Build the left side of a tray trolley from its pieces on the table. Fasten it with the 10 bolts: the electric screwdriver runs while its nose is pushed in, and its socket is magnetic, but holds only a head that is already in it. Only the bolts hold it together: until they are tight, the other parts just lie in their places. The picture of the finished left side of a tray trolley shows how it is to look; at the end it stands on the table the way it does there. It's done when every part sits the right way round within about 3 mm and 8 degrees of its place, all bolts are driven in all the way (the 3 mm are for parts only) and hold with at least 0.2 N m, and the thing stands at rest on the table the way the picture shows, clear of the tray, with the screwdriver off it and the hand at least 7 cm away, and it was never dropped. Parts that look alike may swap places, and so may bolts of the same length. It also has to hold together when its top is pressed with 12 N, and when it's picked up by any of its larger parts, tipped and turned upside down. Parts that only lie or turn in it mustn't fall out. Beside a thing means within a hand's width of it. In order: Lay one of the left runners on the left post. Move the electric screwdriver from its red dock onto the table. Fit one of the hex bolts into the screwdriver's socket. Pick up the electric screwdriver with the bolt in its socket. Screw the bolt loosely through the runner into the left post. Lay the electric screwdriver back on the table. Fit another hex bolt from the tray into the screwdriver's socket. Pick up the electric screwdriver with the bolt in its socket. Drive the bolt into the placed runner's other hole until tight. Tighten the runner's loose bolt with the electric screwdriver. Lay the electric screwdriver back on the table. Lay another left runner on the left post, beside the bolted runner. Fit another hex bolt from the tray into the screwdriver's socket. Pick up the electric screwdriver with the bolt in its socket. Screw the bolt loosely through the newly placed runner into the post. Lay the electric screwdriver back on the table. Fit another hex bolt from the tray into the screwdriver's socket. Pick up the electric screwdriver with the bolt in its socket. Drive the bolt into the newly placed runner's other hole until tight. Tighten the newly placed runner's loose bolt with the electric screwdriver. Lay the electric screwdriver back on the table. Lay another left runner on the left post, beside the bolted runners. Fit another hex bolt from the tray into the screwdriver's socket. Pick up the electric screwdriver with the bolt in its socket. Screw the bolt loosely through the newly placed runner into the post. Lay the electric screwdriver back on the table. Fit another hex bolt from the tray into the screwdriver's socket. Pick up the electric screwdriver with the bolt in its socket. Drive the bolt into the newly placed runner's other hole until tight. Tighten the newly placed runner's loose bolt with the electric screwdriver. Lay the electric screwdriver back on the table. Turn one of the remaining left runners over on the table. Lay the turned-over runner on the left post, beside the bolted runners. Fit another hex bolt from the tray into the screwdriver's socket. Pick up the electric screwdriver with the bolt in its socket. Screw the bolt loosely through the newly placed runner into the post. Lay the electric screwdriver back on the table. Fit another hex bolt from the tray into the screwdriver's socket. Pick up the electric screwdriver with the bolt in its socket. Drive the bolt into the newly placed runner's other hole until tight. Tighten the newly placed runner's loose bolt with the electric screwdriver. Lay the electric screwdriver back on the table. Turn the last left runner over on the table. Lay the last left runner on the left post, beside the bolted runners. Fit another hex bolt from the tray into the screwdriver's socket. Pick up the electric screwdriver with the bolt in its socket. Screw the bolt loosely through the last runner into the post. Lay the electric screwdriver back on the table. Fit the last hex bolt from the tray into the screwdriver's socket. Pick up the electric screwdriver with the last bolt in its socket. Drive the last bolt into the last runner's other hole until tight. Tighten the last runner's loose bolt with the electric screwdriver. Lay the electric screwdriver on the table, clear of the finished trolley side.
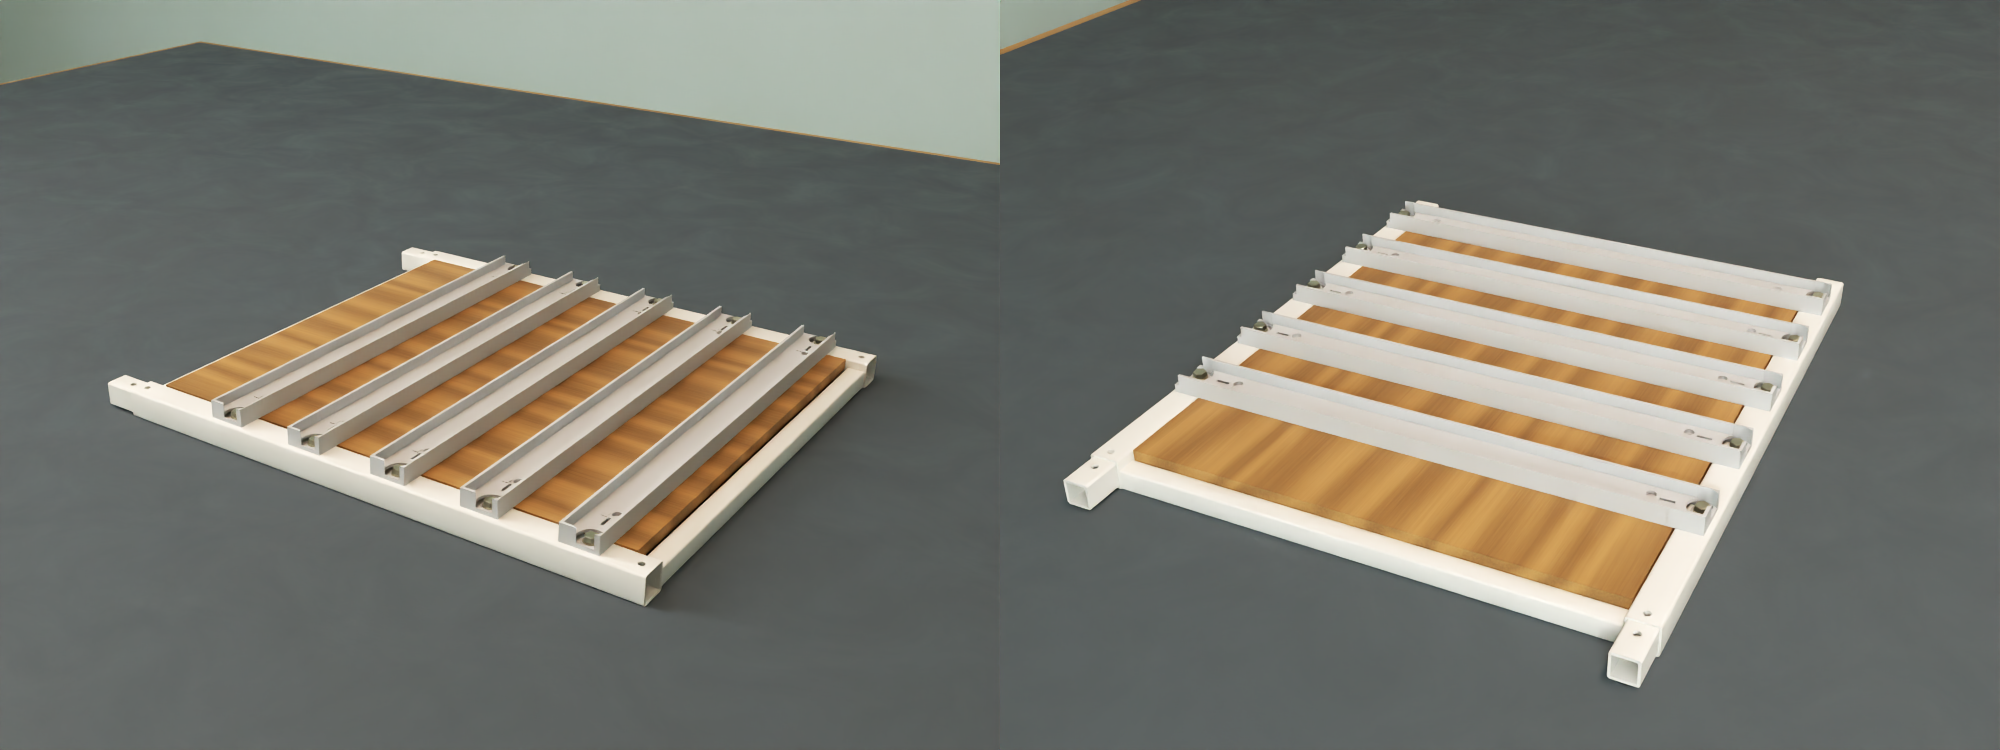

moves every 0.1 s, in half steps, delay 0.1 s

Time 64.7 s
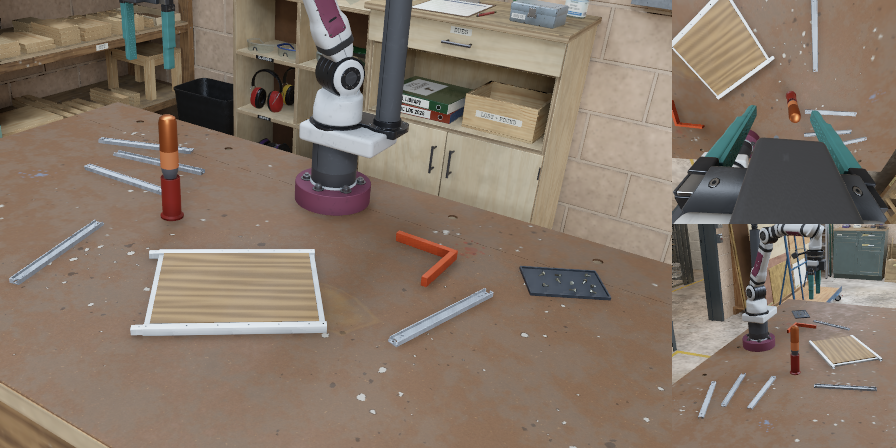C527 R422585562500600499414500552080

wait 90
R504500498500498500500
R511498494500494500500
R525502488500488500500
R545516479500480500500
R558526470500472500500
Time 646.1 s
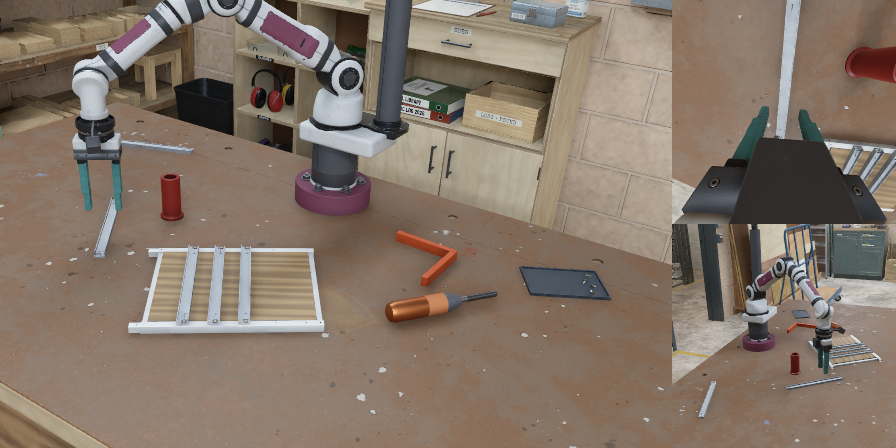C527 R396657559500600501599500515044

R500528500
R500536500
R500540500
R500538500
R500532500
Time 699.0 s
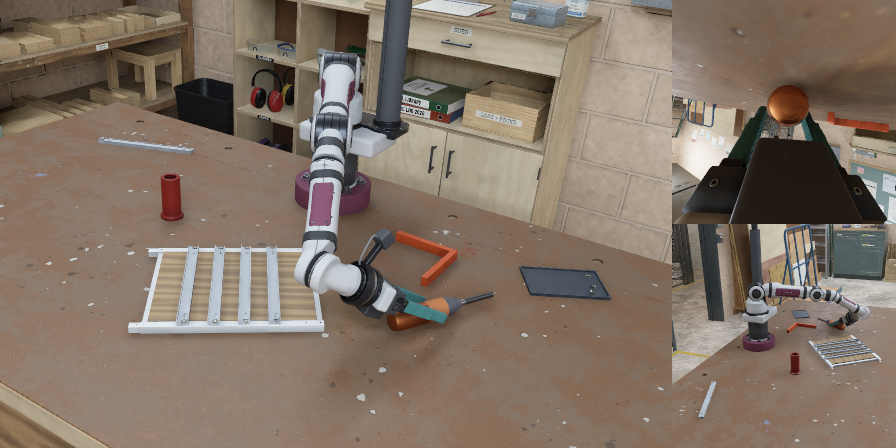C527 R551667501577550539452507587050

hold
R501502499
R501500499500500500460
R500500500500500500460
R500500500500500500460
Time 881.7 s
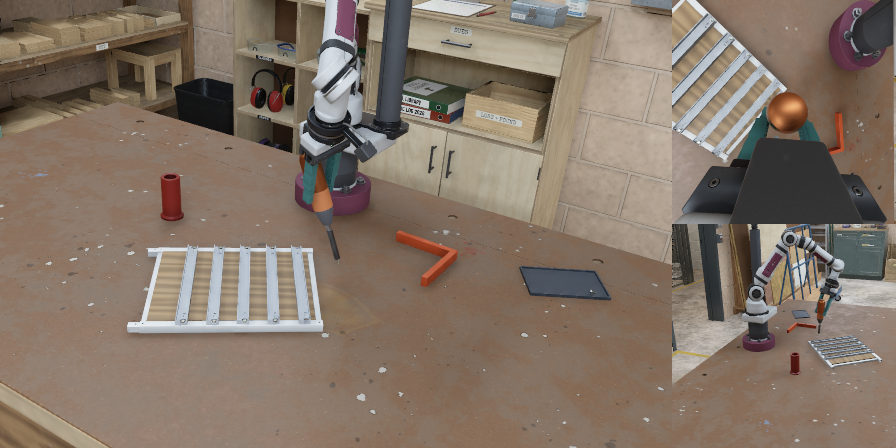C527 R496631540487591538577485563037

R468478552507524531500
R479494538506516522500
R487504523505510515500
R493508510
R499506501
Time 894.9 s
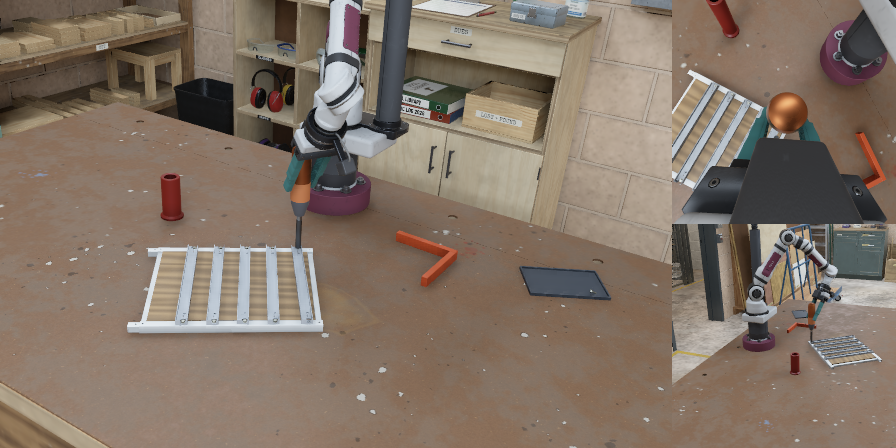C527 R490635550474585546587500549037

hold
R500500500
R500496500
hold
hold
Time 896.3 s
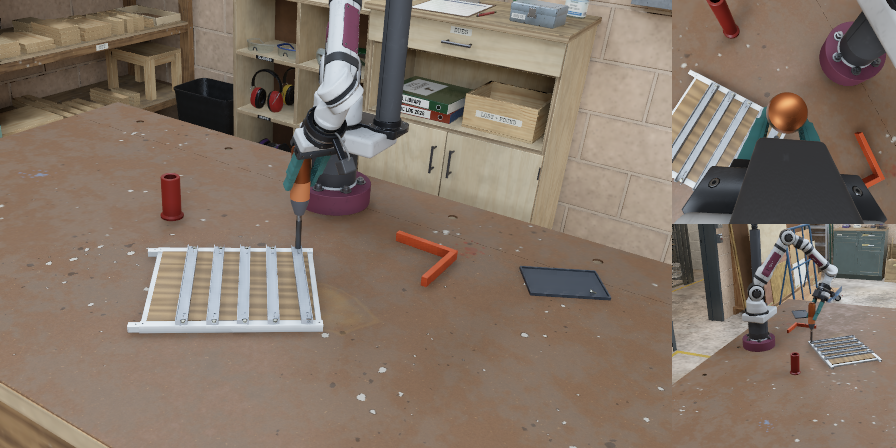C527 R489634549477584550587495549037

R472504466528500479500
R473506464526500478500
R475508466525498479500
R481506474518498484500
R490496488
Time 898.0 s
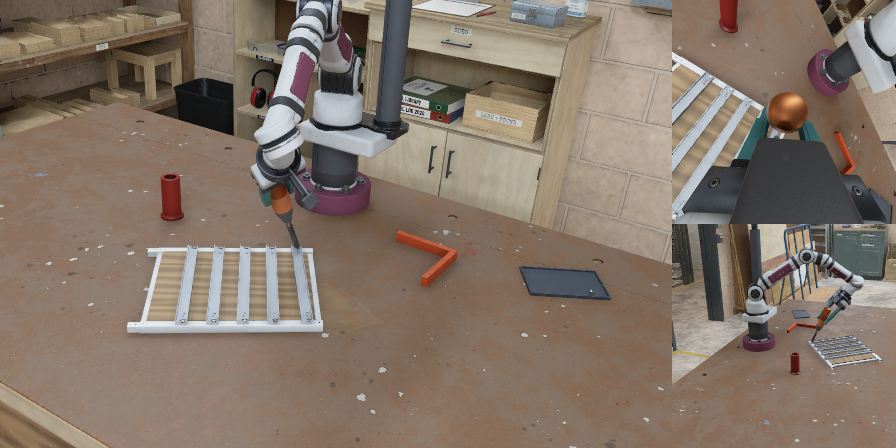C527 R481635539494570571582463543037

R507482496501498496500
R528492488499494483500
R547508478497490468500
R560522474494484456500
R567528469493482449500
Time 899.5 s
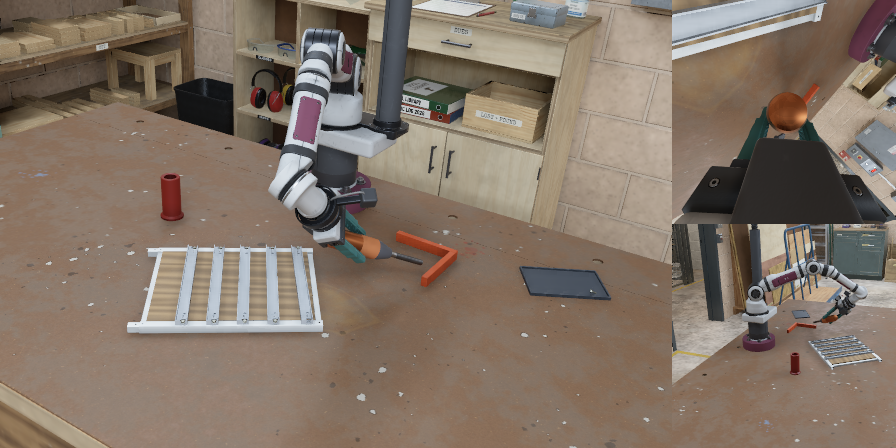C527 R523650519549568555490442581037

R567524466467492453500
R568524465464492456500
R568524465465494459500
R567526466465496462500
R561530470468498467500
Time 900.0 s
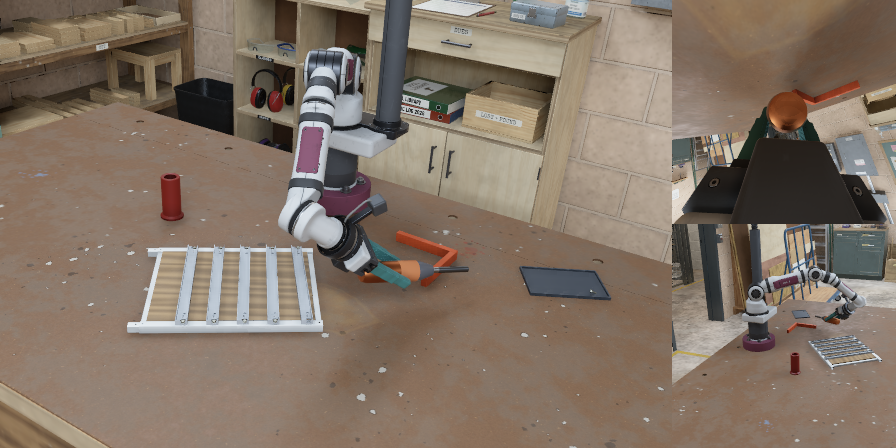C527 R541657511571558540466478591037

R550532476474498475500
R532536483482500484500
R512534490491502492500
R503526494
R500514497
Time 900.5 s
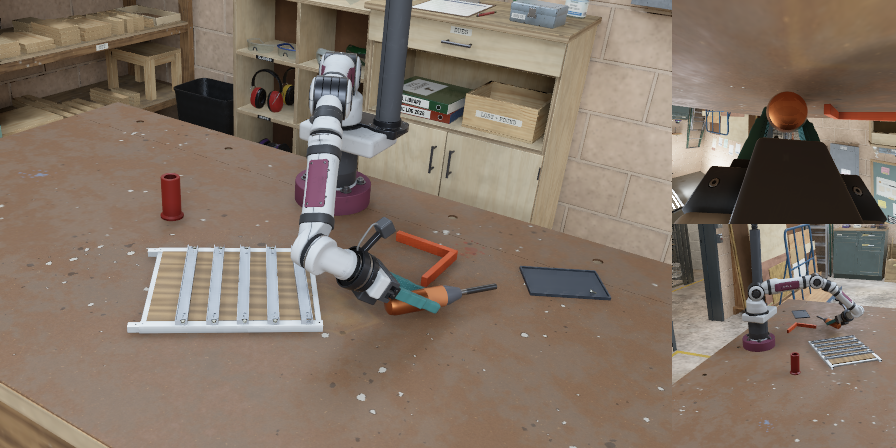C527 R550667506579552532463499593037

R500508500
hold
hold
R500502500499500499517
hold
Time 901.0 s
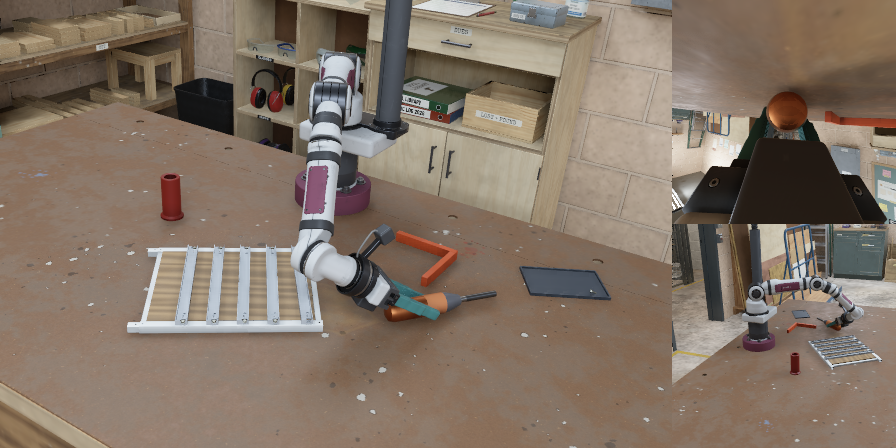C527 R550668506579553531463500593037

hold
hold
hold
hold
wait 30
R500496500
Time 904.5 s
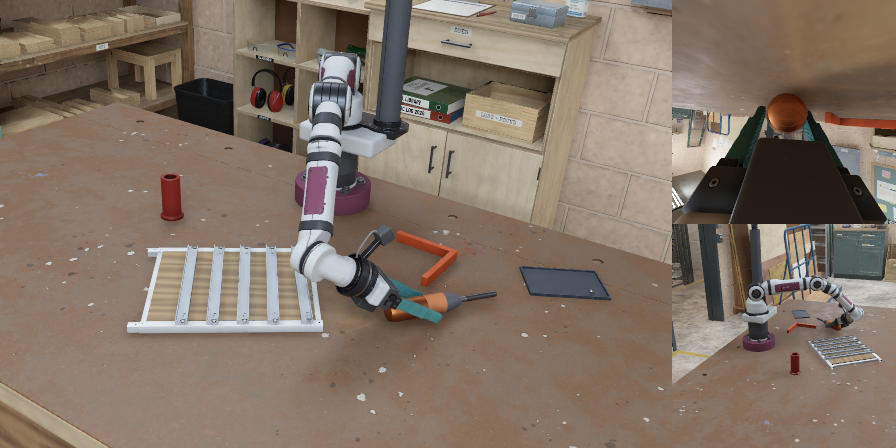C527 R550668506579552531463500593054

R500488500
R500474500
R501454499499498501500
R514438497496494504500
R540438499490488510500
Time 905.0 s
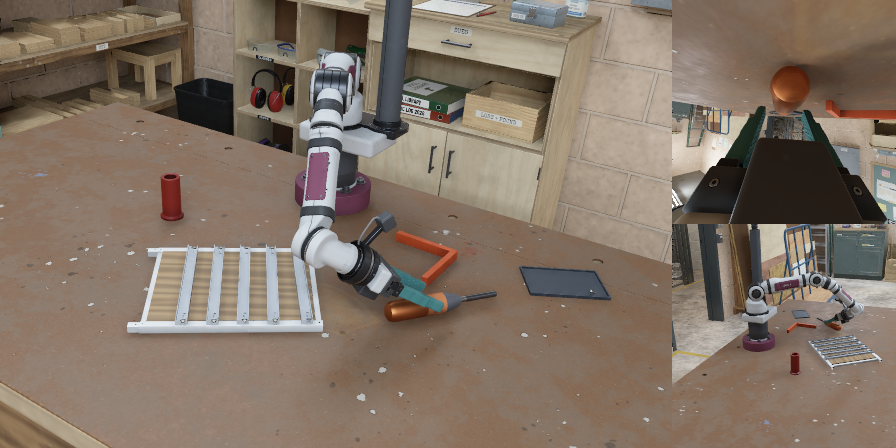C527 R551659505578554531462501592054

R564450502485482516470
R581472504481478520500
R589490507477476522500
R589500510477474522500
R585504514475474521500
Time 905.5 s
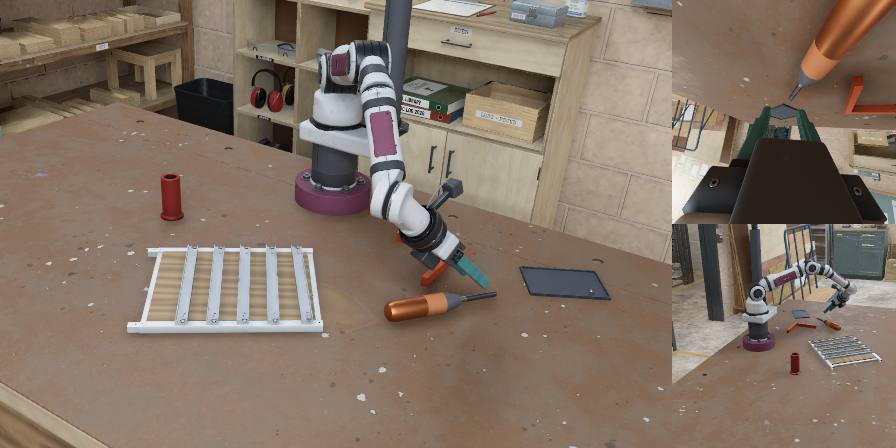C527 R572652507559573534443508581024

R584504515472474521500
R584504518472472521500
R583504520472472521500
R582504524472472518500
R582504527472472518500
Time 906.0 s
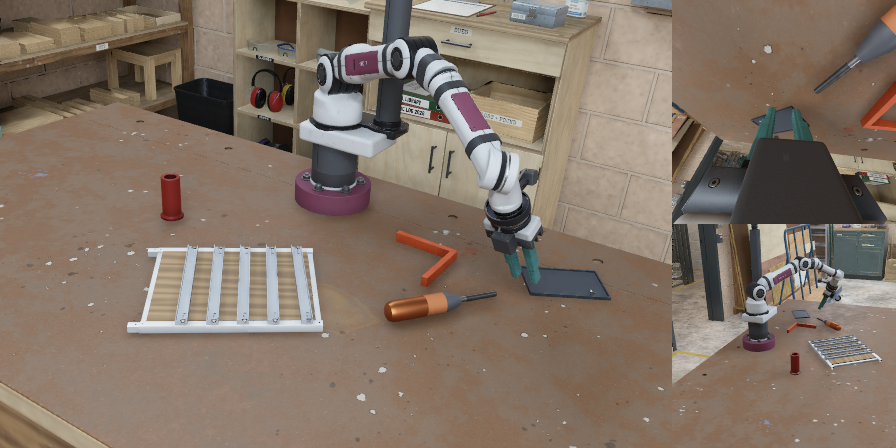C527 R595653512534590526421512561024

R579504530472472518500
R580502534471472517500
R581502537472472515500
R579504541475472515500
R576510541476474514500
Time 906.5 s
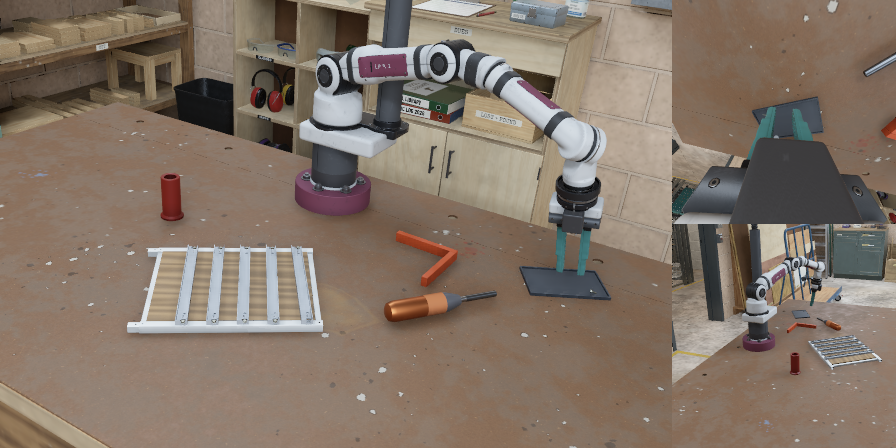C527 R616654522514599509407510534024

R568522539479478511500
R553532531482482508500
R535538521487488505500
R519538512493494502500
R509528503
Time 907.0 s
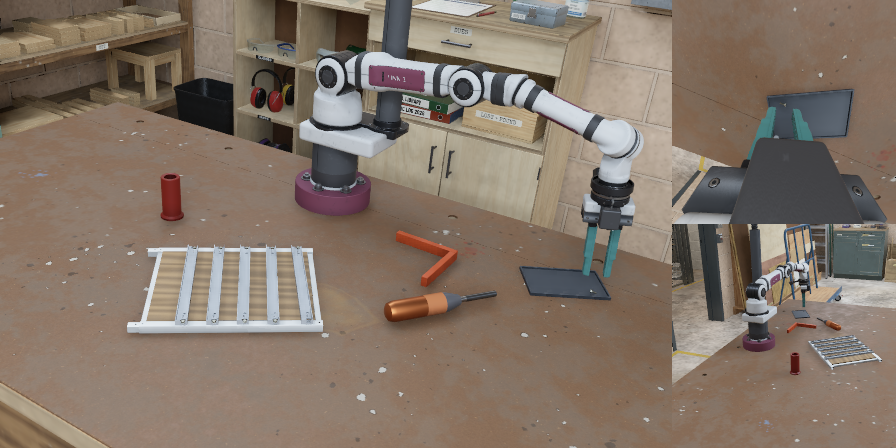C527 R628662529506600496402506519024

R503516500499498499500
R500508500
R500502500500500500500
hold
hold
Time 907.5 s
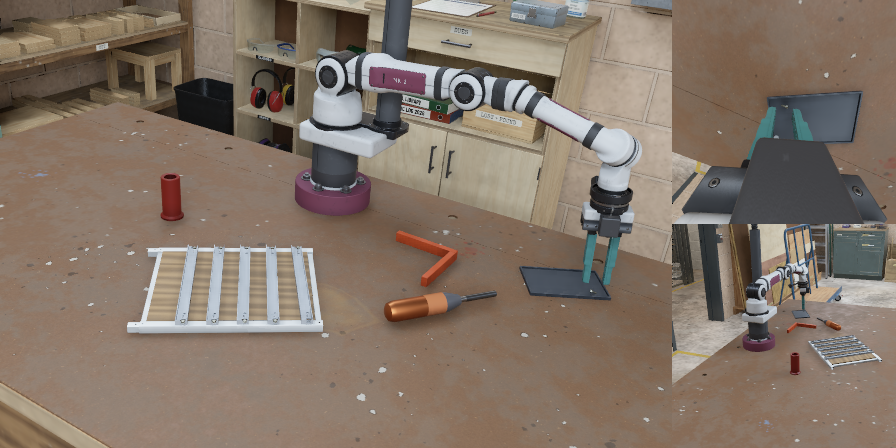C527 R628665529506600496402507519024

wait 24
R500502500500502500494
R501506501500508500500
R501508501500514500500
R502512504500518500500
R502516504501516499500
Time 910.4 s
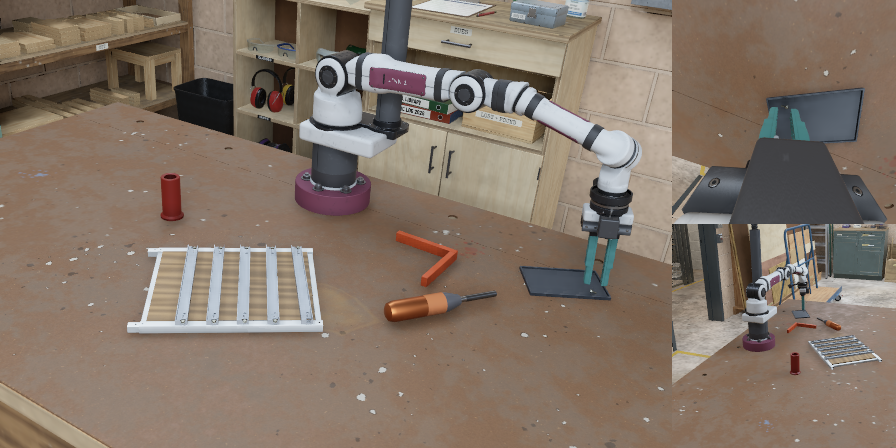C527 R629666530506600495404507526018

R500516503501510499500
R500512500
R500508500
R500506500
R500506500
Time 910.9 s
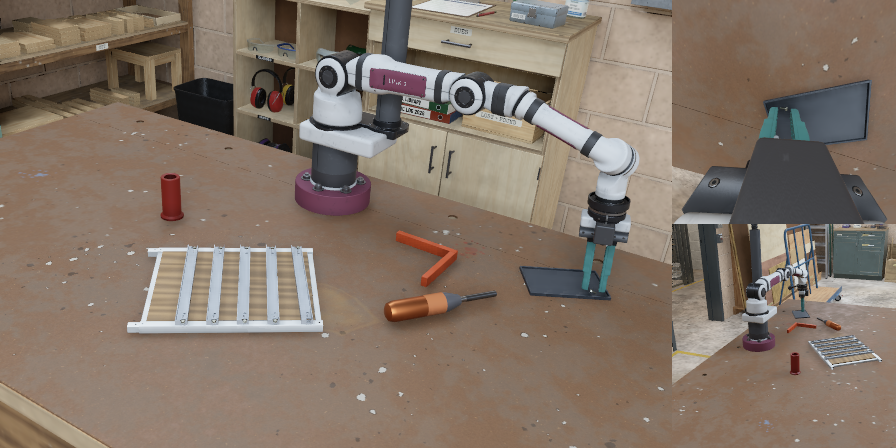C527 R629669530506600495405507532018

hold
hold
R500500500500500500482
hold
hold
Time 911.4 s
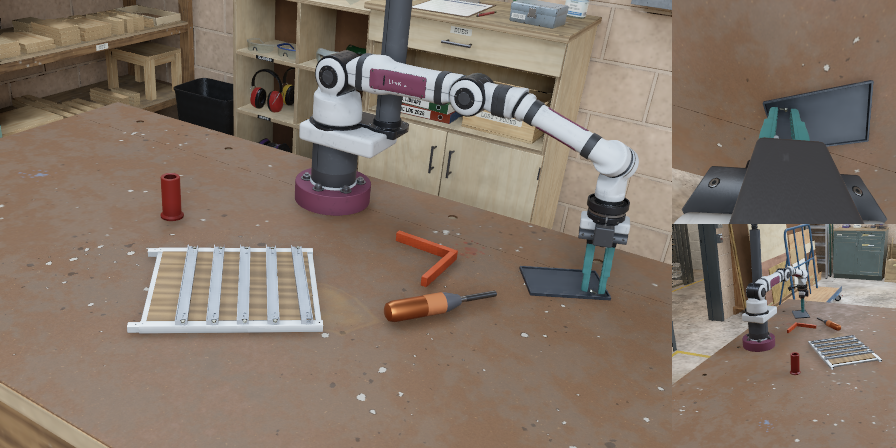C527 R629670530506600495405507532012

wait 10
R501498501
R500496503501500501500
R493498507502500504500
R486500512504500507500
R485502513506500508500
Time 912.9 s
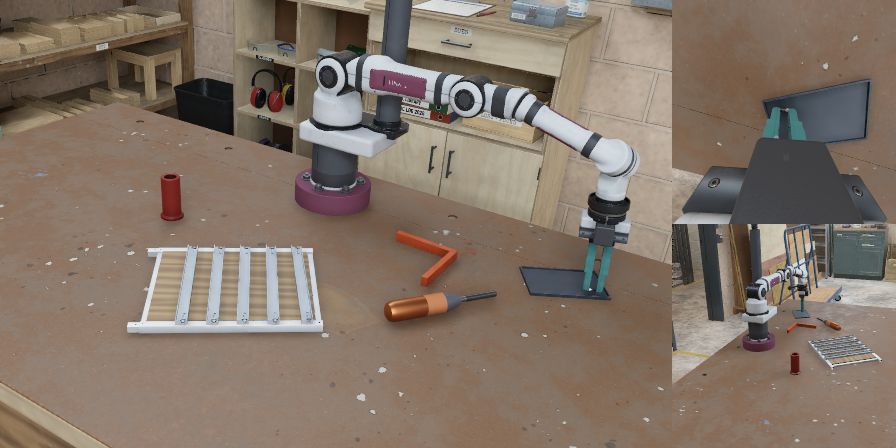C527 R628670531504600496405505532011

R486504512504500507500
R492504509
R496502504501500501500
hold
R500502500500500500514
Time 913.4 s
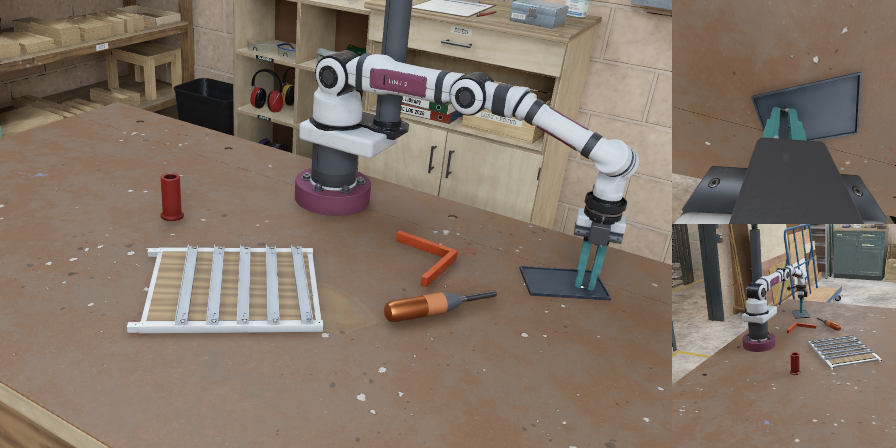C527 R626670533500600499405500532011

R500502500500500500507
hold
hold
hold
hold
hold
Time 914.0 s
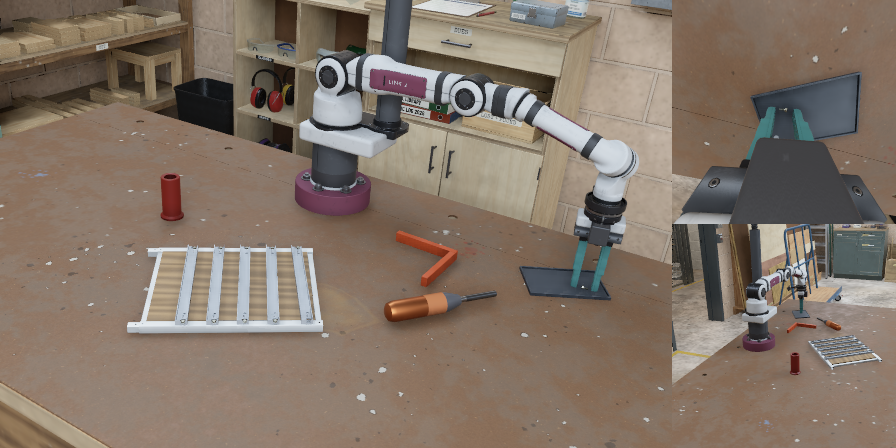C527 R625670533500600499405500532025

hold
hold
R501500499
hold
hold
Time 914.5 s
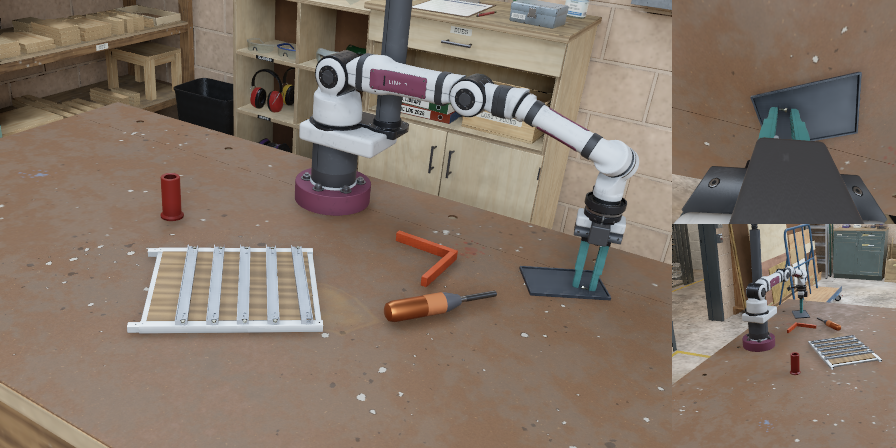C527 R626670533500600499405500532018

hold
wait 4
R500496500
R500486500500498500500
R500482500500488500500
R500486500500468500500
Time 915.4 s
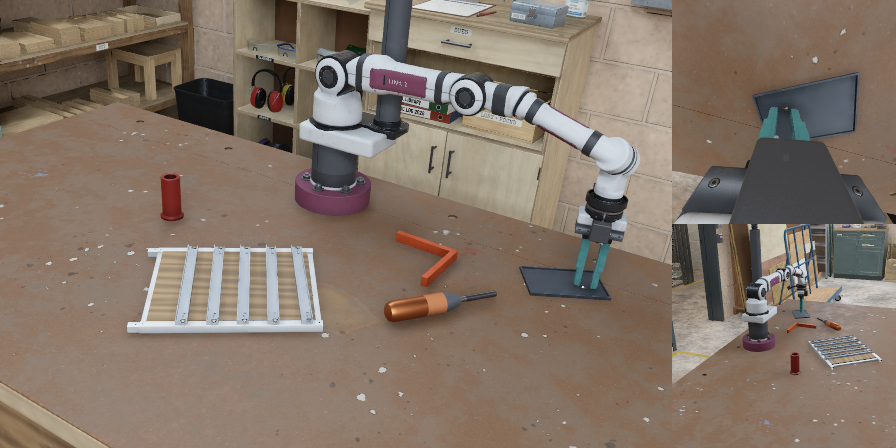C527 R626668533500600499404501528018

R501492499500450500491
R503494497499442499500
R503494494499440499500
R501494496499440499500
R503496497500438500500
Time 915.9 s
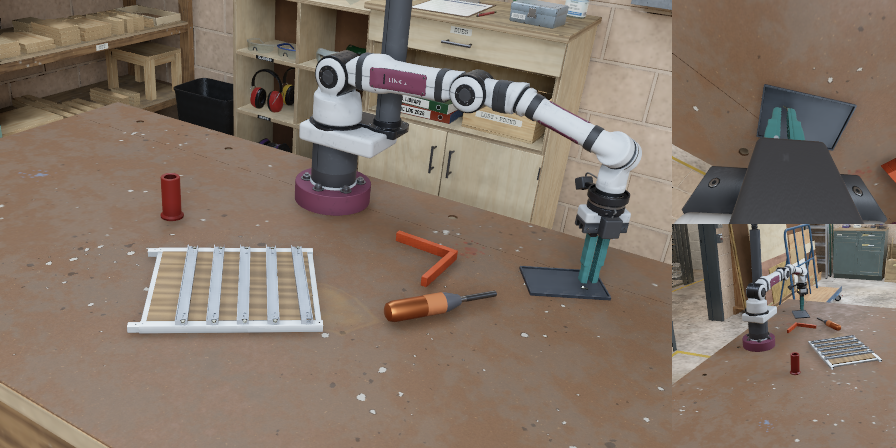C527 R626666532502600499403501477009

R504496498499440501500
R503496497497440500500
R501496499499440499500
R501494499499438499500
R503494497497440500500
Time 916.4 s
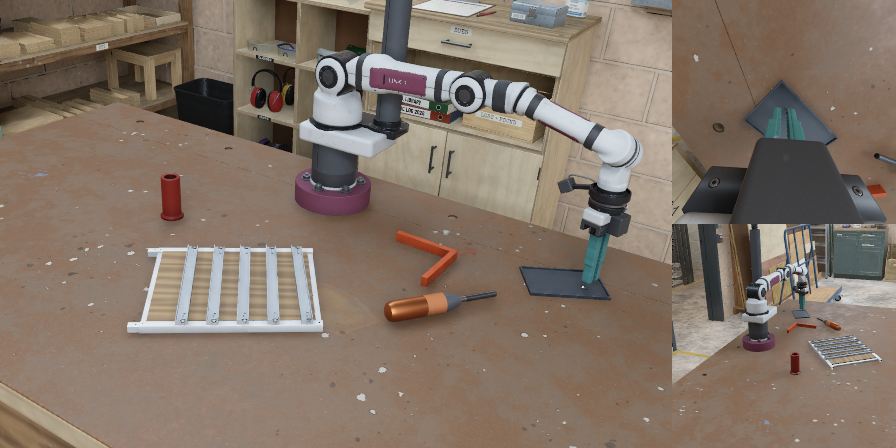C527 R627665532503600498431501428009

R503494497497442500500
R503496497499448501500
R503498497499458501500
R501504499500474500500
R500506500500486500500
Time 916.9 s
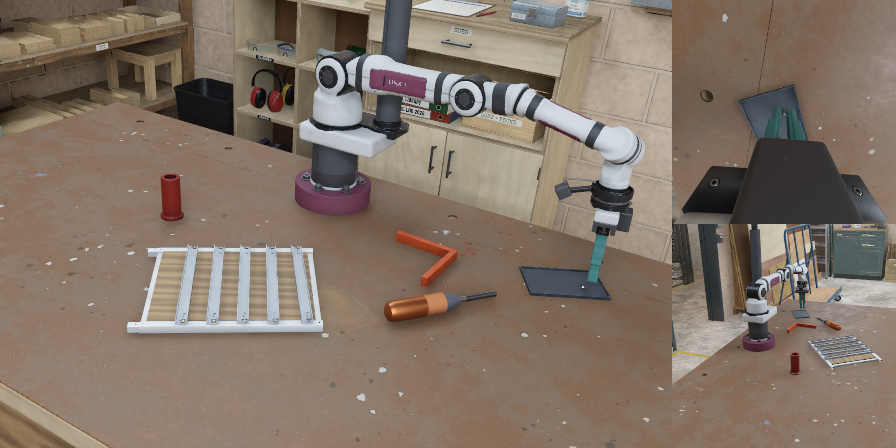C527 R628664532503600498466499406009

hold
hold
hold
hold
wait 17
R500506500499500499500
